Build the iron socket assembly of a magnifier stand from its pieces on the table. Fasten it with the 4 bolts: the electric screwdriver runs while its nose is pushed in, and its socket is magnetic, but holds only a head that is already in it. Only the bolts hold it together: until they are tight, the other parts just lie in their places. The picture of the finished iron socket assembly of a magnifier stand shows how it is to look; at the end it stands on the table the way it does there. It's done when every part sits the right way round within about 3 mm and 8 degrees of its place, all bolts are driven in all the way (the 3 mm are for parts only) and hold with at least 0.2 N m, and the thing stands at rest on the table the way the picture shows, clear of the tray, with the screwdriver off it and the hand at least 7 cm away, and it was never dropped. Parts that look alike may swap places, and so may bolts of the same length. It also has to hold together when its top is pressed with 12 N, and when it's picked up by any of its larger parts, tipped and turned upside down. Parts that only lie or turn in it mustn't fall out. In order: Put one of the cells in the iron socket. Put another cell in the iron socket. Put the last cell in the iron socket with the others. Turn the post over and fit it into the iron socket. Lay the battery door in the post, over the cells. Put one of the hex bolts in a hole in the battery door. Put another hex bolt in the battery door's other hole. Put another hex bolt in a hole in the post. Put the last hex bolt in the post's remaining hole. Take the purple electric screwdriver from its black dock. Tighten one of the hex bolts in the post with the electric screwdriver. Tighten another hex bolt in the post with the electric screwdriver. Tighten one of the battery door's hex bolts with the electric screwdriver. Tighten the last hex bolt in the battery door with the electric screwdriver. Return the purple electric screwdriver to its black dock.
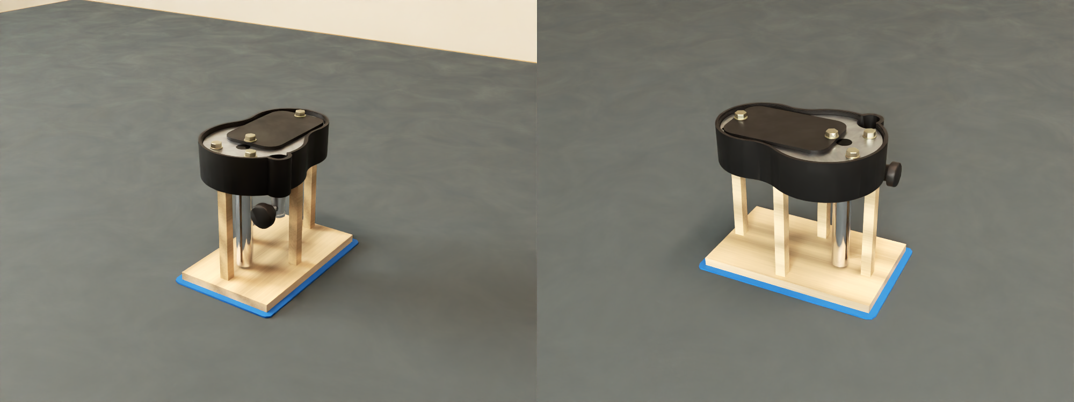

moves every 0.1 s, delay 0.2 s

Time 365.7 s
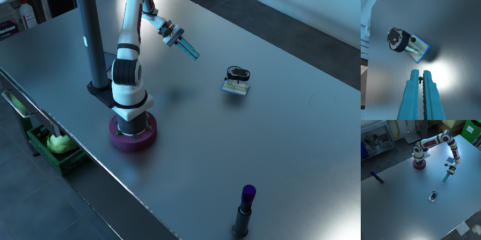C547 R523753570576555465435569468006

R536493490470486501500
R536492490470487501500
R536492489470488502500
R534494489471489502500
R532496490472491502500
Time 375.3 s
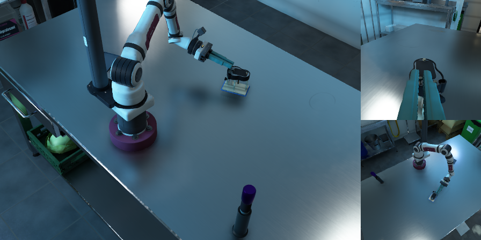C547 R555754560589522460459501409006

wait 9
R501499500
hold
hold
hold
hold
hold
hold
hold
R501500500
hold
hold
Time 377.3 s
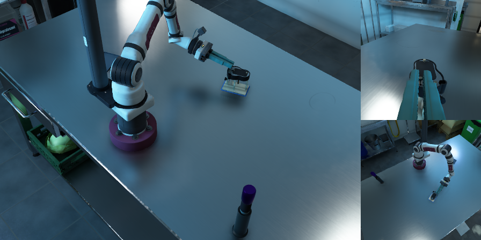C547 R555753560589522460459501409006

hold
hold
hold
hold
R499500500
hold
R499500500
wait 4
R500501500
R500503500
R500504500
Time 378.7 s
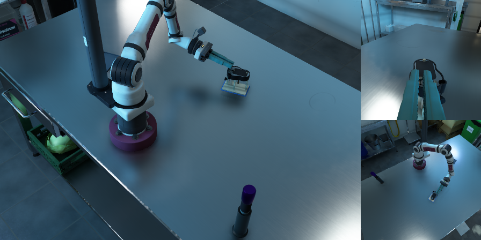C547 R555753560589522460459501409006

hold
hold
hold
hold
hold
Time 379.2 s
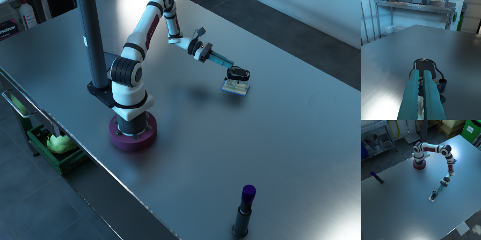C547 R555754560589521460459501409006

R500502500
R500500500500500500500
R500499500
hold
R500499500
